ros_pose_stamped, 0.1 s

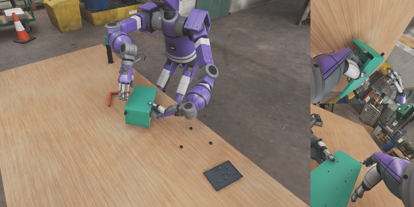R 632 65 176, 0 1 -100, 93 37 0, 96, tips 15 -12 123, 21 106 124, 4 106 125, -13 107 122. L 607 184 124, 2 -94 34, -24 33 91, 0, tips 16 -42 124, 22 -54 125, 5 -52 126, -12 -46 120. Base. Camera 1291 673 845, -63 -42 -65, -55 84 0
right_pose: {position: {x: 0.6316, y: 0.0651, z: 0.1762}, orientation: {x: -0.561, y: -0.828, z: -0.003, w: 0.003}}
right_gripper: {position: 0.0960}
right_thumb: {thumb_x: 0.0150, thumb_y: -0.0120, thumb_z: 0.1231}
right_index: {index_x: 0.0211, index_y: 0.1057, index_z: 0.1242}
right_middle: {middle_x: 0.0040, middle_y: 0.1062, middle_z: 0.1253}
right_ring: {ring_x: -0.0125, ring_y: 0.1067, ring_z: 0.1216}
left_pose: {position: {x: 0.6075, y: 0.1839, z: 0.1237}, orientation: {x: 0.570, y: -0.062, z: 0.106, w: 0.812}}
left_gripper: {position: 0.0000}
left_thumb: {thumb_x: 0.0160, thumb_y: -0.0422, thumb_z: 0.1243}
left_index: {index_x: 0.0224, index_y: -0.0535, index_z: 0.1249}
left_middle: {middle_x: 0.0051, middle_y: -0.0518, middle_z: 0.1256}
left_ring: {ring_x: -0.0118, ring_y: -0.0461, ring_z: 0.1198}
base: {forward: 0.0000, left: 0.0000, turn_left: 0.000}

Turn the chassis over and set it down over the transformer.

right_pose: {position: {x: 0.6312, y: 0.0650, z: 0.1765}, orientation: {x: -0.560, y: -0.828, z: -0.002, w: 0.002}}
right_thumb: {thumb_x: 0.0149, thumb_y: -0.0119, thumb_z: 0.1231}
right_index: {index_x: 0.0211, index_y: 0.1056, index_z: 0.1243}
right_middle: {middle_x: 0.0039, middle_y: 0.1062, middle_z: 0.1253}
right_ring: {ring_x: -0.0126, ring_y: 0.1067, ring_z: 0.1216}
left_pose: {position: {x: 0.6063, y: 0.1819, z: 0.1195}, orientation: {x: 0.575, y: -0.064, z: 0.106, w: 0.809}}
left_thumb: {thumb_x: 0.0163, thumb_y: -0.0770, thumb_z: 0.1053}
left_index: {index_x: 0.0191, index_y: -0.0323, index_z: 0.1136}
left_middle: {middle_x: 0.0051, middle_y: -0.0415, middle_z: 0.1204}
left_ring: {ring_x: -0.0112, ring_y: -0.0432, ring_z: 0.1182}
